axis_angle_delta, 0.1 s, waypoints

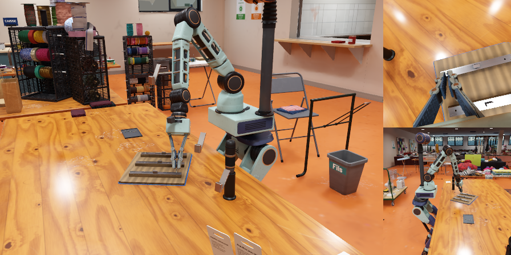R 423 245 58, 25 40 -88, 86 -50 1, 6. Base. Camera 881 1400 620, -39 -86 -31, -91 42 -2

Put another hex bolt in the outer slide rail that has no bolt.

position: -0.3 -0.1 -0.8; rotation: -0.76 0.51 -0.40 0.1; gripper: 0.6
base: 0.0 0.0 0.0
